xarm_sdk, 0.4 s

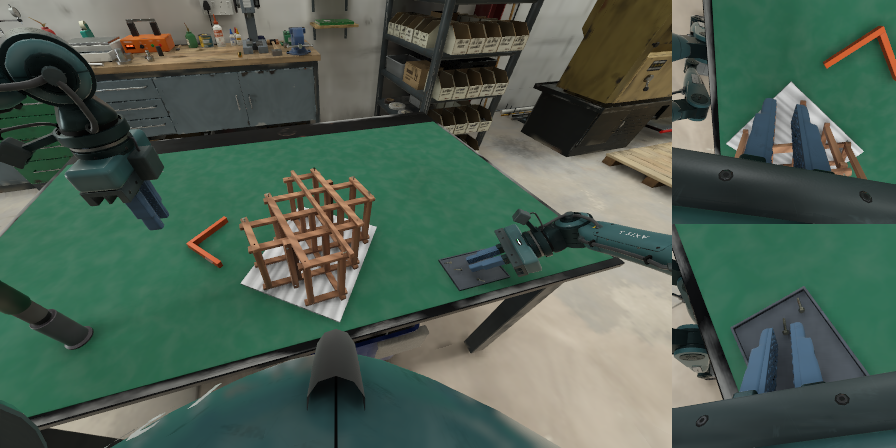R 481 -347 36, 5 77 -64, 100 -7 0, 14. L 401 290 272, 1 0 -100, 99 17 1, 16. Base. Head 0 45. Camera 111 0 546, 71 0 -71, 0 -100 0
right.set_servo_cartesian([481.5, -346.5, 35.8, -179.6, -50.3, 85.5])
right.set_gripper_position(108)
left.set_servo_cartesian([400.9, 289.6, 272.1, 179.7, 0.1, 99.9])
left.set_gripper_position(124)
base.move(0.0, 0.0, 0.0)
head.move(0.0, 44.9)

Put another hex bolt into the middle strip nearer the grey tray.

right.set_servo_cartesian([482.0, -331.6, 24.3, -179.6, -50.3, 85.4])
left.set_servo_cartesian([401.0, 289.6, 272.8, 179.6, 0.1, 99.8])
